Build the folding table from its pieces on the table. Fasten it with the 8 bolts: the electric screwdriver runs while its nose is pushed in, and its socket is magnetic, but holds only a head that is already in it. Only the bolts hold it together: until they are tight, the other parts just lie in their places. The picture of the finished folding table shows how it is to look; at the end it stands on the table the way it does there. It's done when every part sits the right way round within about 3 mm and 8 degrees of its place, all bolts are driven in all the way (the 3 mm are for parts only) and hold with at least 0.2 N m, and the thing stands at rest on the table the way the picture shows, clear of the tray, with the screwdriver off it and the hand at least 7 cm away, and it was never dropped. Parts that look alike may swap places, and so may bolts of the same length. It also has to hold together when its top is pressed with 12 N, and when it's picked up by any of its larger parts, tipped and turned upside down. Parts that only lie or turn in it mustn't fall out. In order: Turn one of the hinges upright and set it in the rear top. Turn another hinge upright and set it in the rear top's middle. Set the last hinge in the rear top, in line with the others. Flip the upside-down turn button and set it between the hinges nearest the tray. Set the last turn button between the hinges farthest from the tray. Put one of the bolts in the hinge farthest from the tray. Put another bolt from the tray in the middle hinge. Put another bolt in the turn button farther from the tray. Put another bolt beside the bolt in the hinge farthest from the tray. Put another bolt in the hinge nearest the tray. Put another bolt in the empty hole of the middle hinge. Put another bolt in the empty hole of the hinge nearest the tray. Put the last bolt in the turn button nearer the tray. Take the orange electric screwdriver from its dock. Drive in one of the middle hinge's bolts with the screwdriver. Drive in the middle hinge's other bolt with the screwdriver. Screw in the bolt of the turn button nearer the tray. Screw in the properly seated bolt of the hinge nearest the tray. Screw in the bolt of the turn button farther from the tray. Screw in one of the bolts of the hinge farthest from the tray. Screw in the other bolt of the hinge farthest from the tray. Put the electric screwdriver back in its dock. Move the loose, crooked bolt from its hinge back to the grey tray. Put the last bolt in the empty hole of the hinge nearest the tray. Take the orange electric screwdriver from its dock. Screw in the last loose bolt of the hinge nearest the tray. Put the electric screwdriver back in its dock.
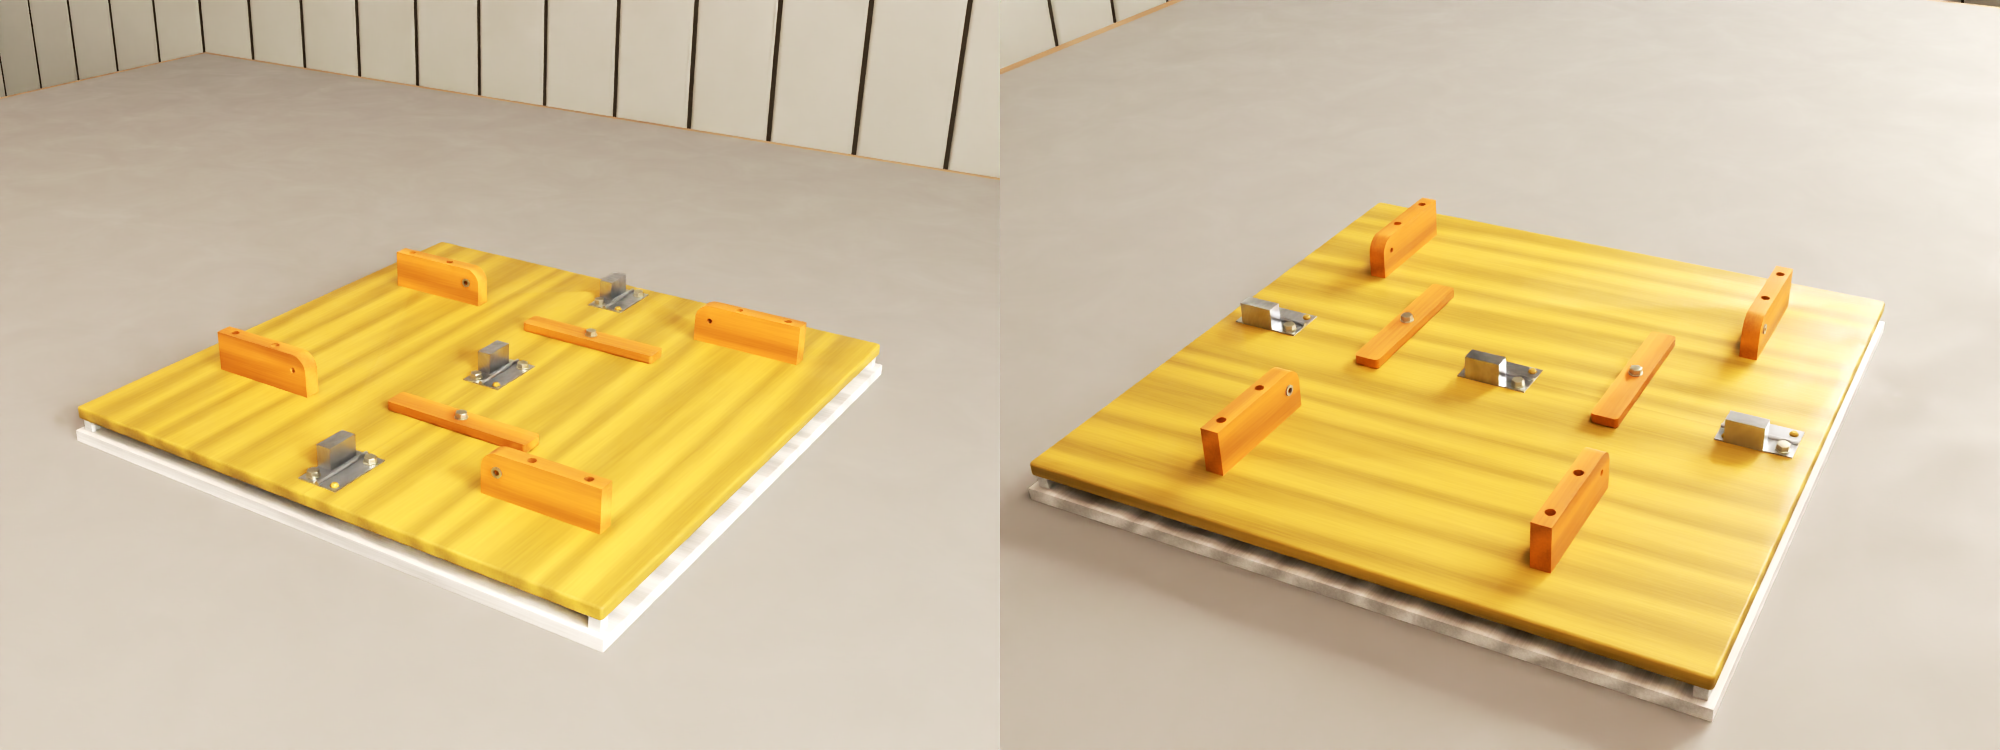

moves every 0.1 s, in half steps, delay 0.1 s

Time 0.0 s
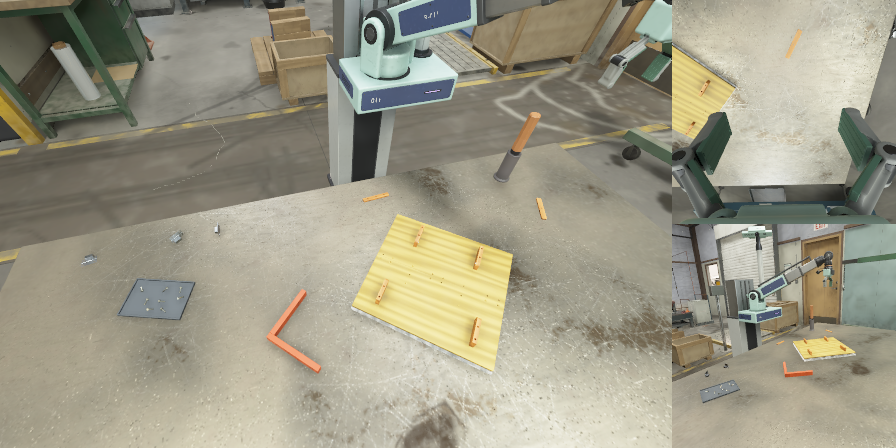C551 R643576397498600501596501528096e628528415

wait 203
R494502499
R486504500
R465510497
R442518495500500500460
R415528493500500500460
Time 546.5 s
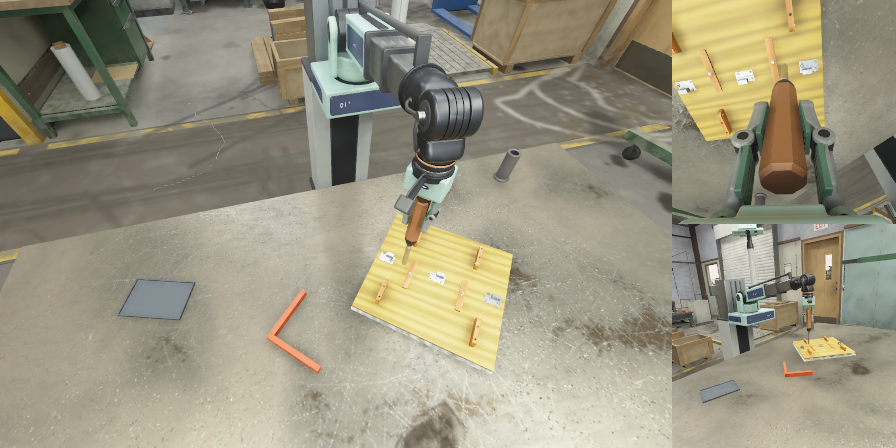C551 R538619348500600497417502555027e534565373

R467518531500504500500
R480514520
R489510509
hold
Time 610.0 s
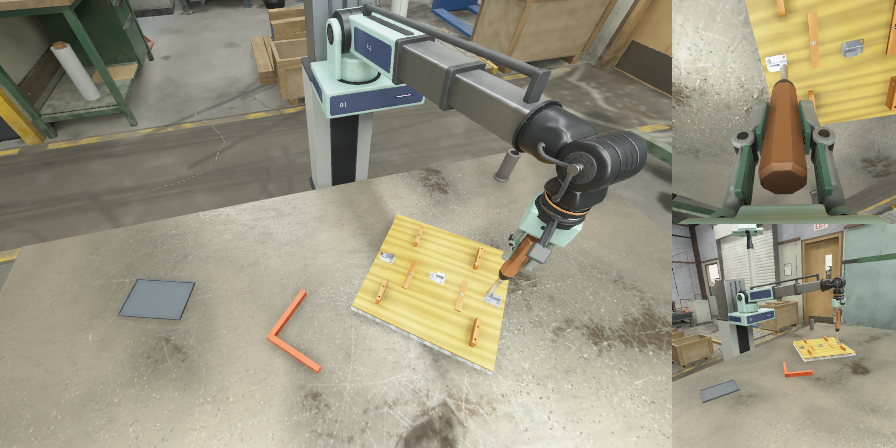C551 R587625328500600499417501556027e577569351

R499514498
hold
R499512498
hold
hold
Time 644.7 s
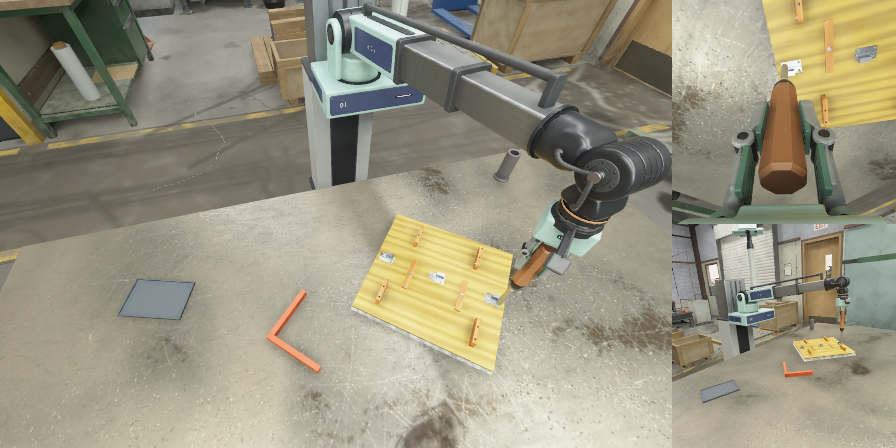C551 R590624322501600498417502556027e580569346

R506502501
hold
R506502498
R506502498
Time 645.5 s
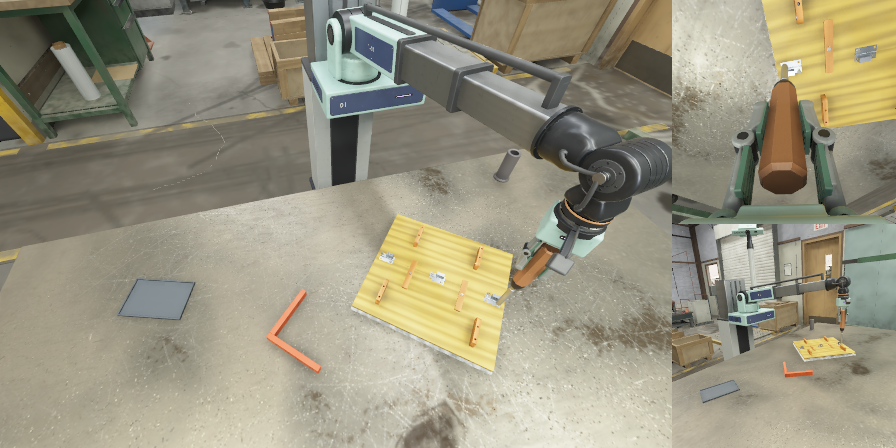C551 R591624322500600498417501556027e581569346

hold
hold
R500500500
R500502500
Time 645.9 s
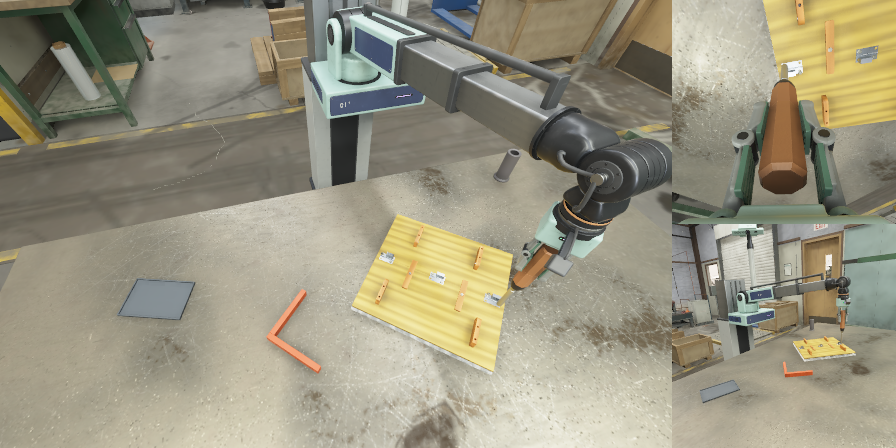C551 R591624322500600498417501556027e581568346

R500504500
R500506500
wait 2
R500506500
hold
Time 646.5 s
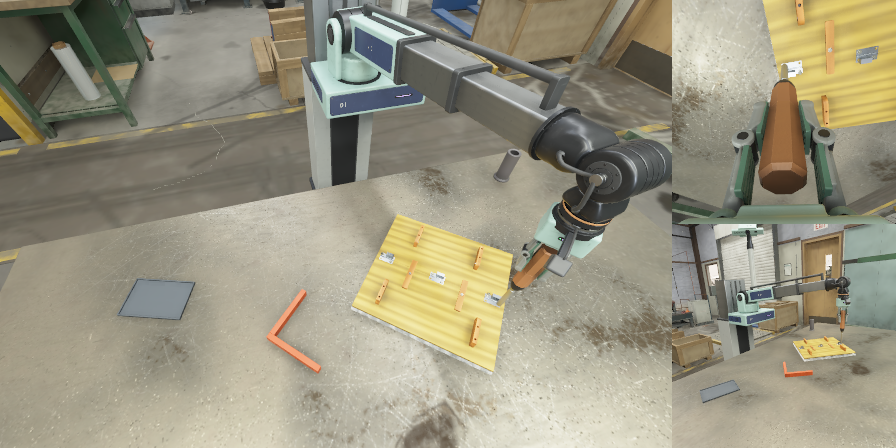C551 R591624322500600498417501556027e580569345

hold
hold
hold
R500508500
R501510502
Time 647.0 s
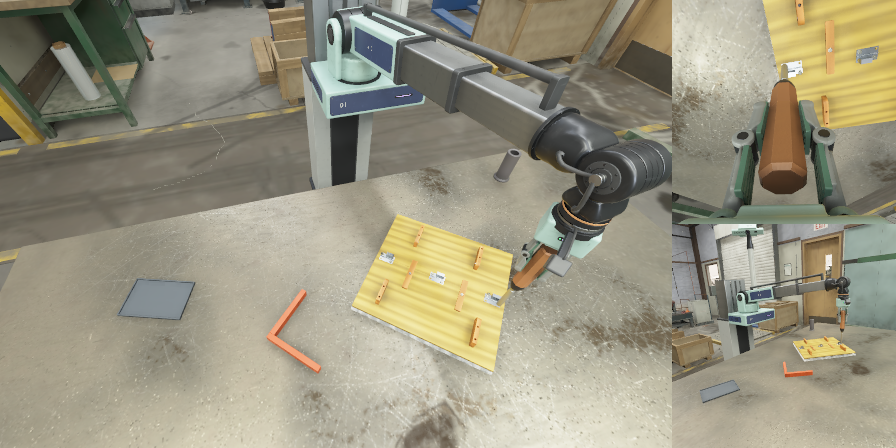C551 R591624322500600498417502556027e580569346

R498510501
hold
R499510498
R501510497
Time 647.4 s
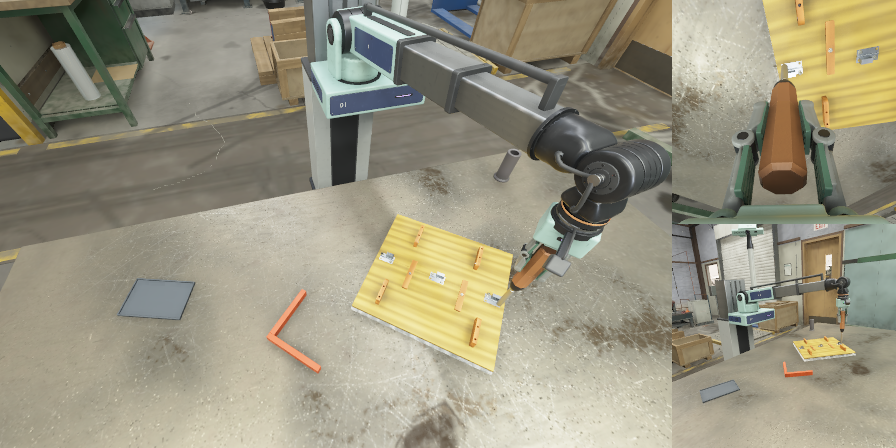C551 R591625322500600497417502556027e580569346

hold
R503510498
R503510501
hold
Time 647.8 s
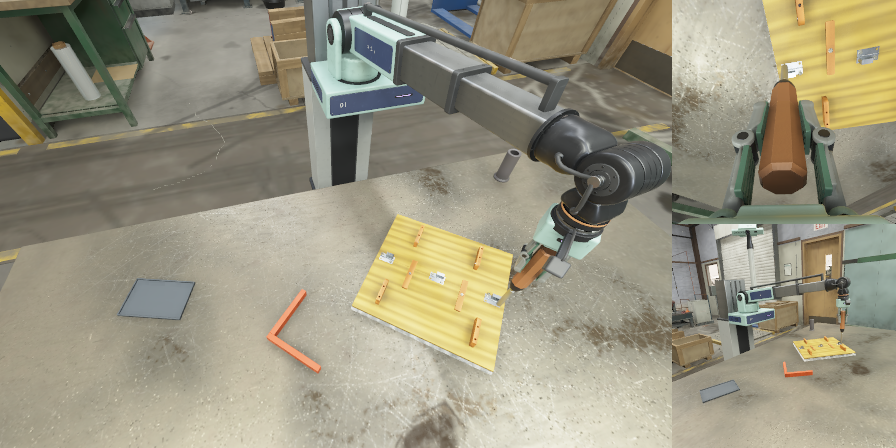C551 R591625322500600498417501556027e581570345

R500510500
R500512500
hold
hold
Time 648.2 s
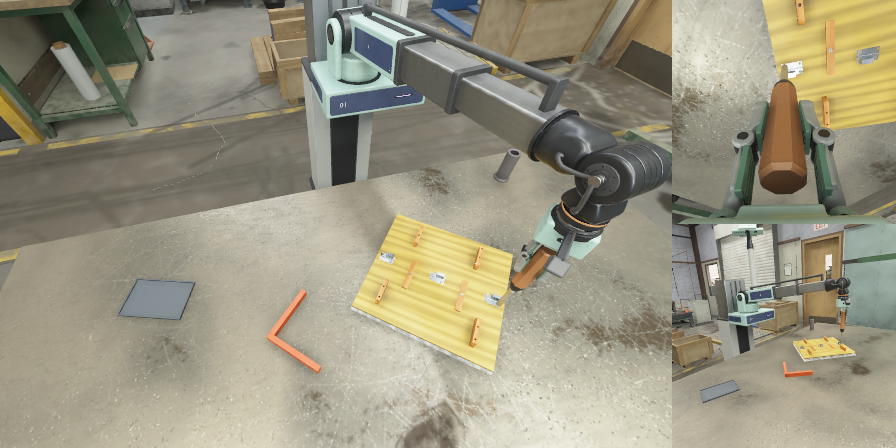C551 R591625322500600497417501556027e581570346

hold
hold
hold
R500512500
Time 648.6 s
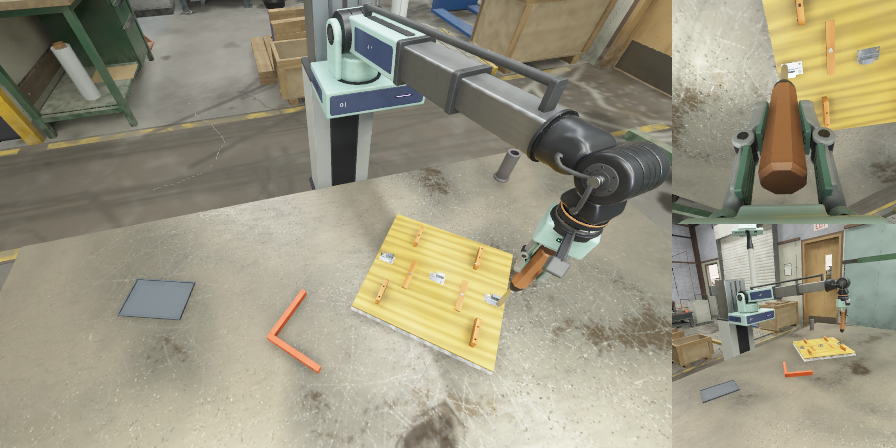C551 R591625322500600497417502556027e581570346

hold
hold
hold
hold
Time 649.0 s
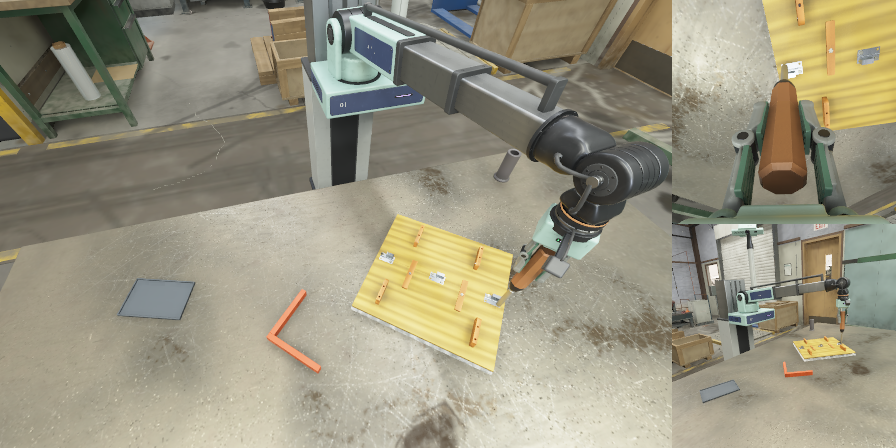C551 R591626322500600497417502556027e580570346

hold
R502512499
hold
hold
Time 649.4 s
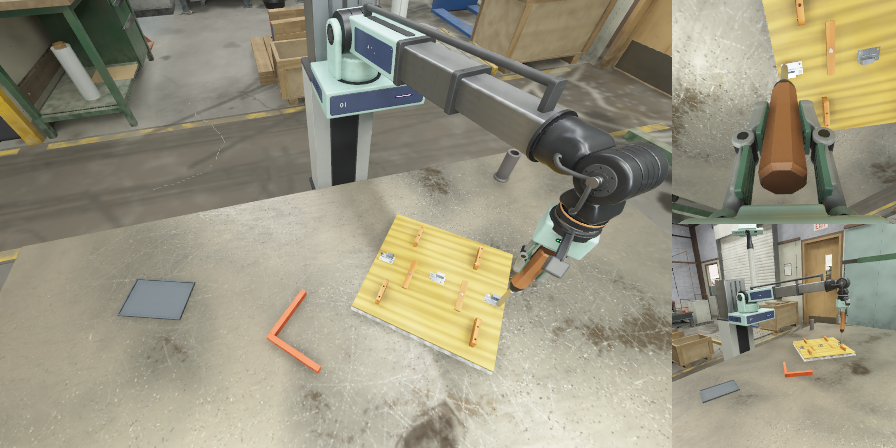C551 R591626322500600497417502556027e581570346

hold
hold
hold
R500512500
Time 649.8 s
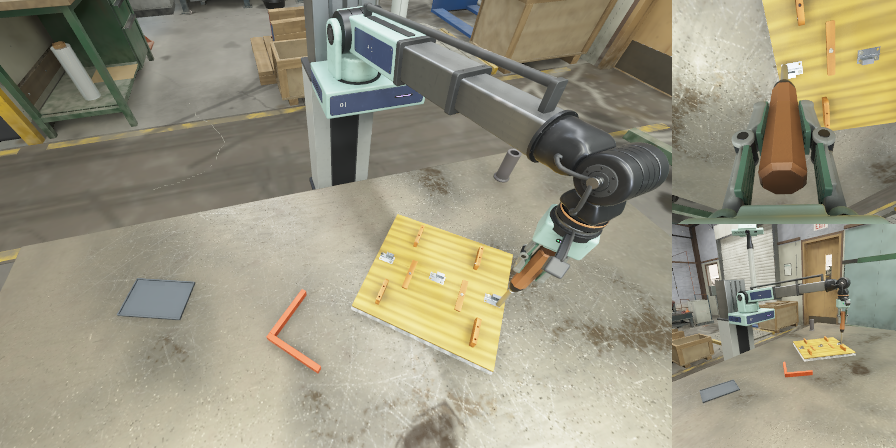C551 R591626322500600497417501556027e581570346

hold
hold
hold
hold
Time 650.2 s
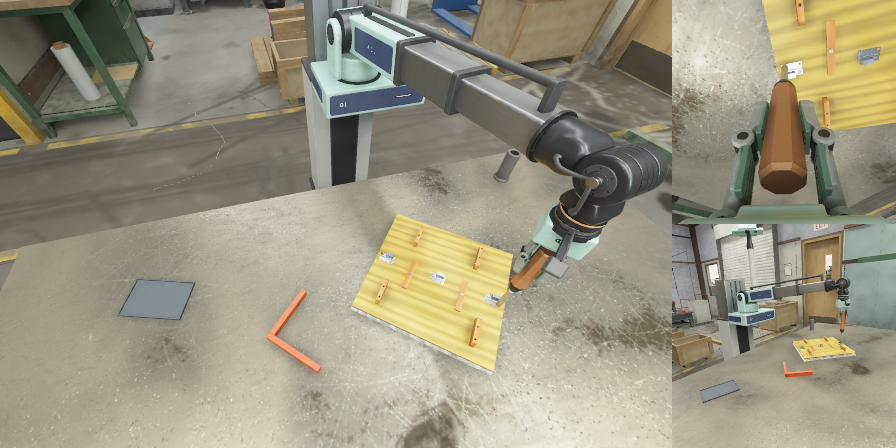C551 R591626322500600497417502556027e581570346

hold
R502512499
hold
hold
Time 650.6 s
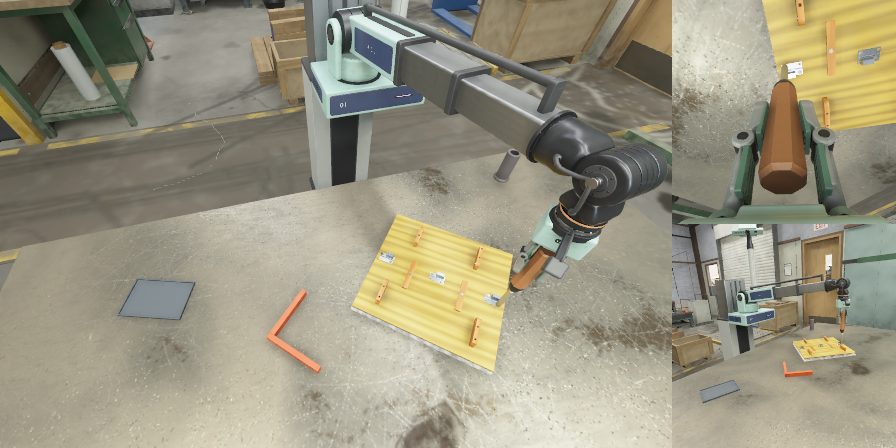C551 R591626322500600497417502556027e581570346

hold
hold
hold
hold
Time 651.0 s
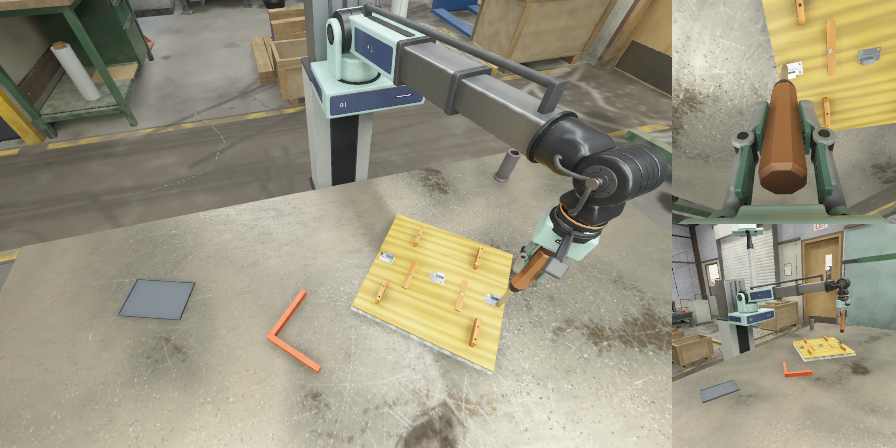C551 R591626322500600497417501556027e581571346

R500512500
hold
hold
hold
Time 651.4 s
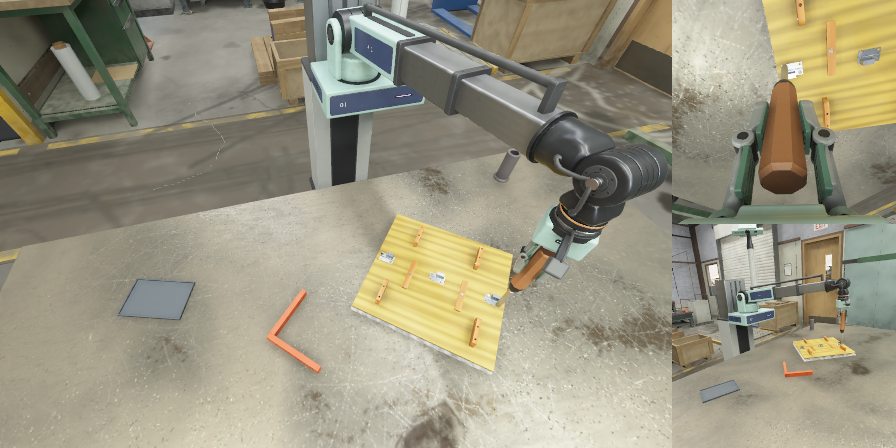C551 R591626322500600497417502556027e581571346

hold
hold
hold
hold
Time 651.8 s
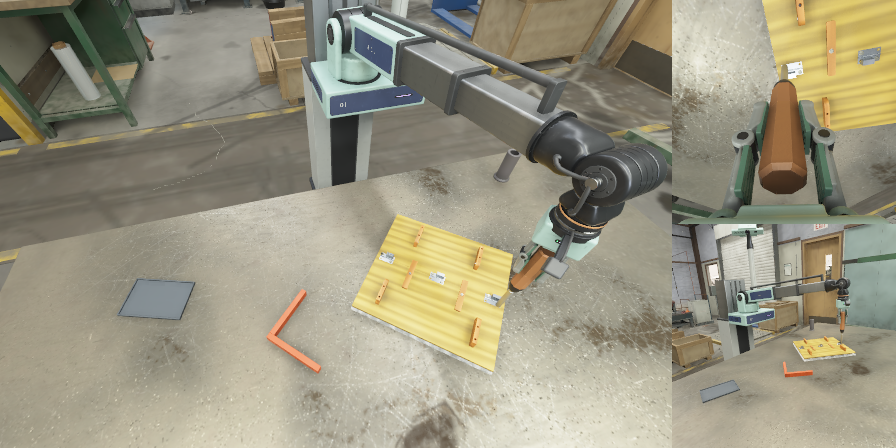C551 R591626322500600497417502556027e581571346

hold
hold
hold
hold
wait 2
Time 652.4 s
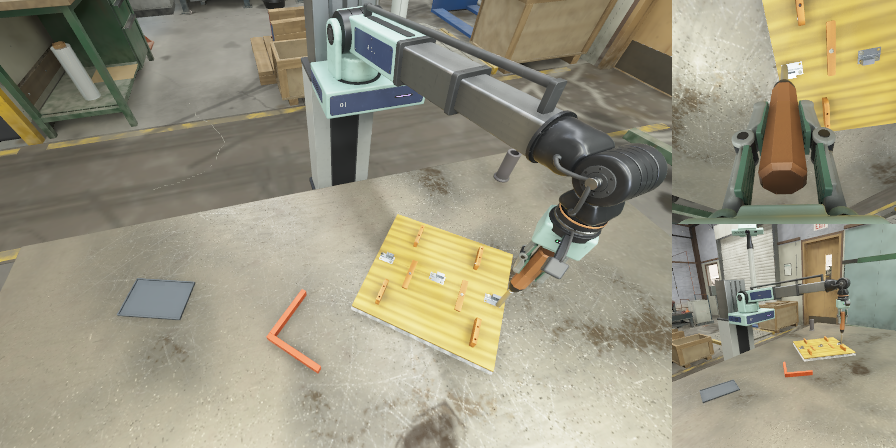C551 R591626322500600497417502556027e581571346

hold
hold
hold
hold
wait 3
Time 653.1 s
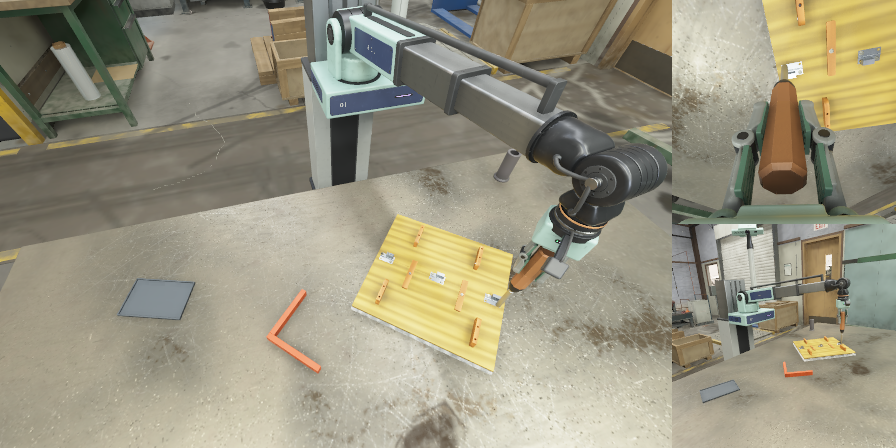C551 R591626322500600497417502556027e581571346

hold
hold
hold
hold
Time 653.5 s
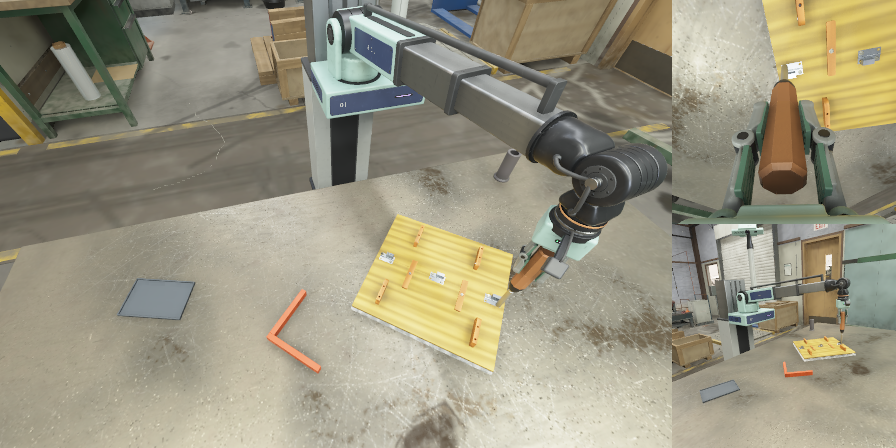C551 R591626322500600497417502556027e581571346

hold
hold
hold
hold
hold
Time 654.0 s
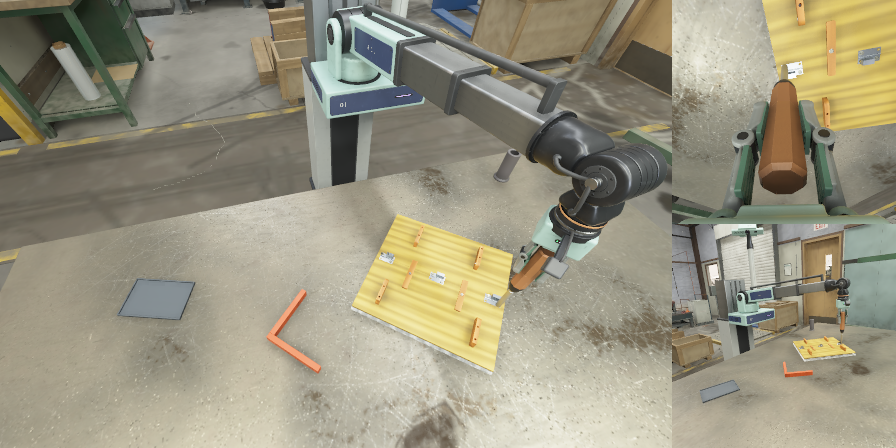C551 R591626322500600497417502556027e581571346

hold
hold
hold
hold
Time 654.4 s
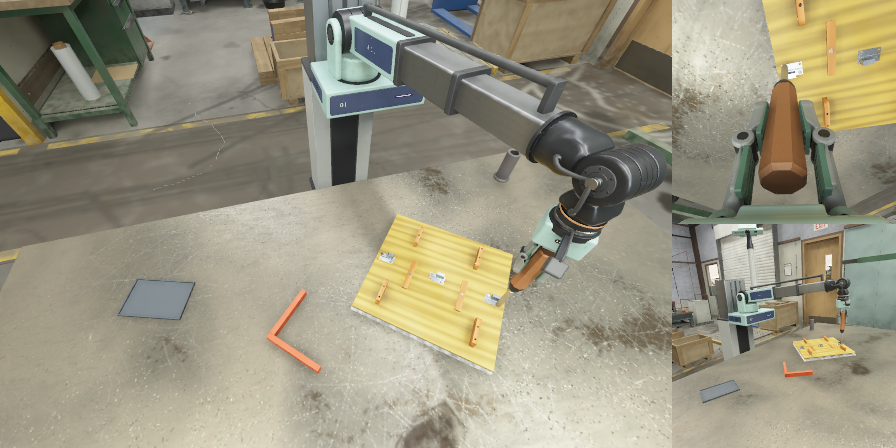C551 R591626322500600497417502556027e581571346

hold
hold
hold
hold
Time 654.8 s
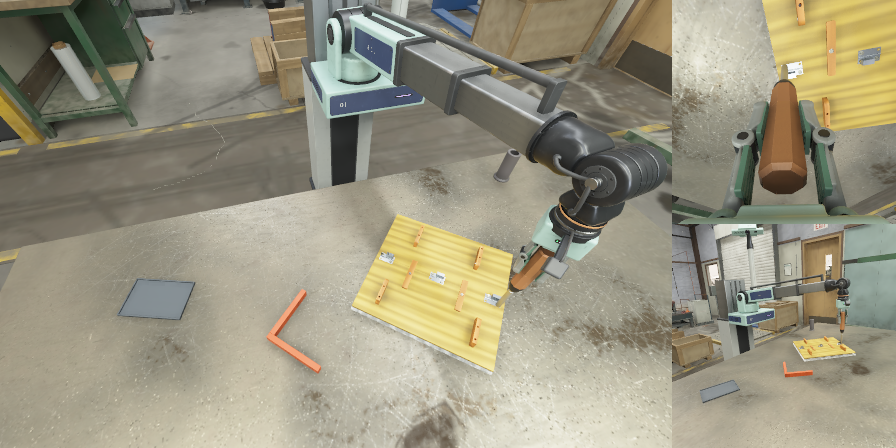C551 R591626322500600497417502556027e581571346

hold
hold
hold
hold
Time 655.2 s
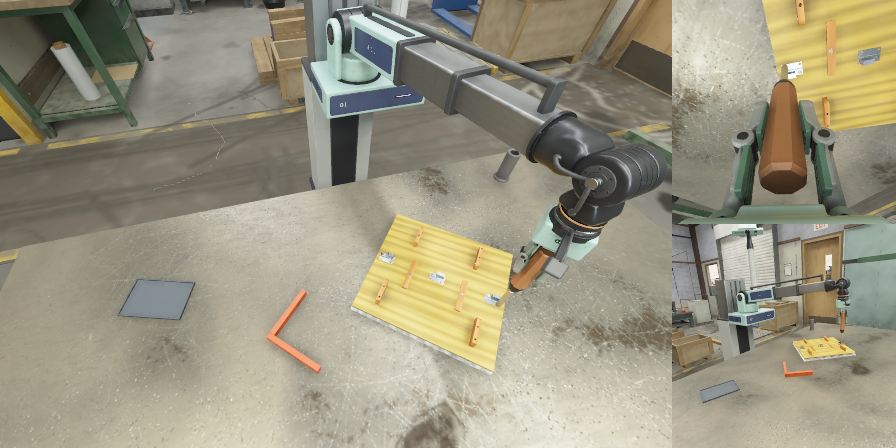C551 R591626322500600497417502556027e581571346

hold
hold
hold
hold
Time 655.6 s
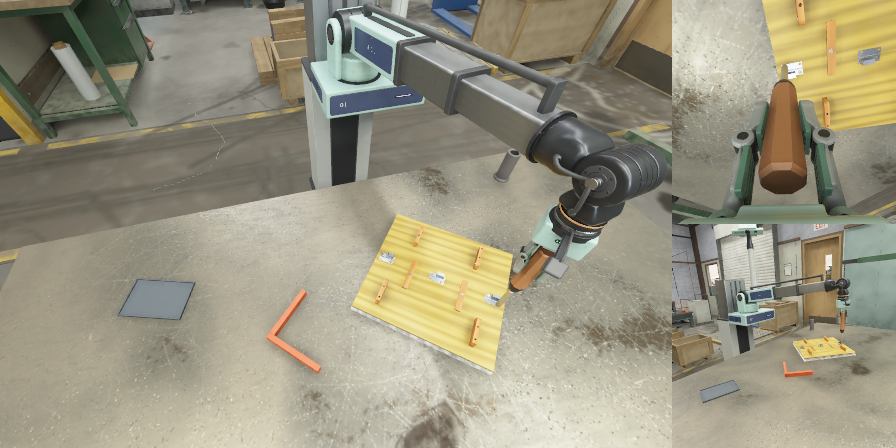C551 R591626322500600497417502556027e581571346

hold
hold
hold
hold
hold
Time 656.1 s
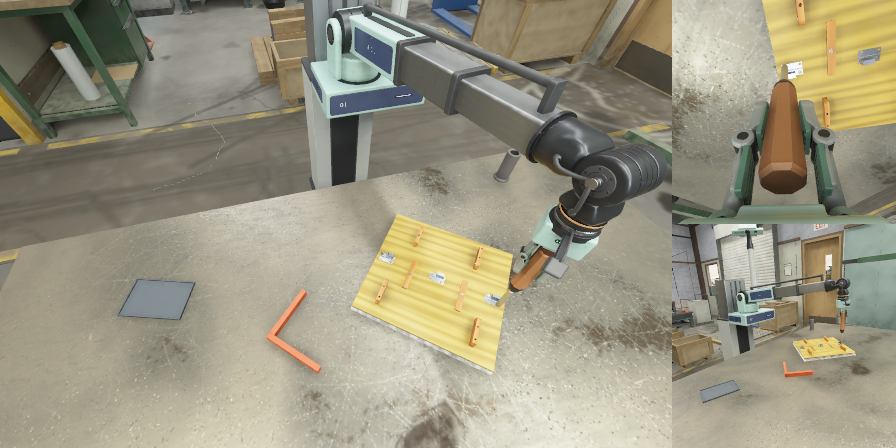C551 R591626322500600497417502556027e581571346

hold
R501510497502498499500
R501506497502494499500
R501504497
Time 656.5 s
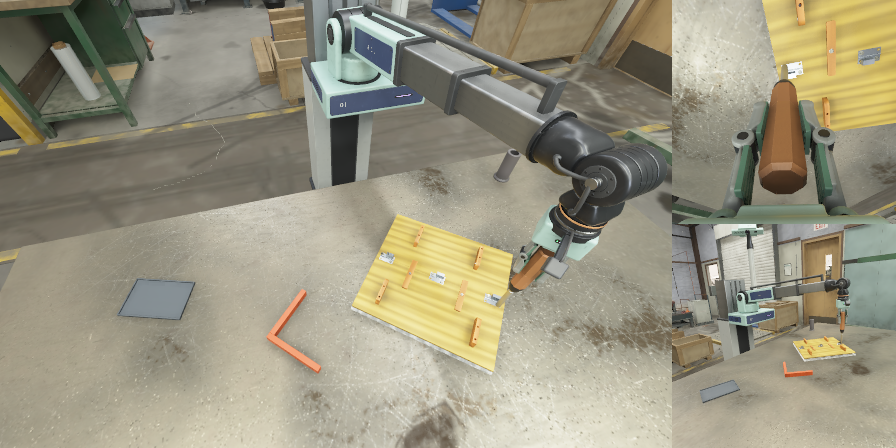C551 R591626322500600498417502556027e580571345

R500502500500494500500
R500502500
hold
R500484500
